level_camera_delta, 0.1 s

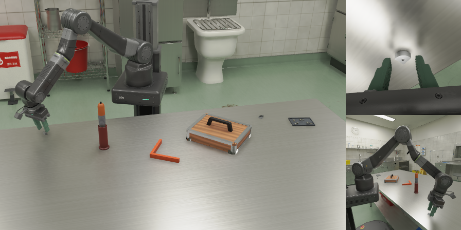R -593 969 1684, 13 97 22, -88 1 48, 37. Base. Camera 1005, 1 47 88, 100 -1 0

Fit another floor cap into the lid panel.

R501504500 B500500500
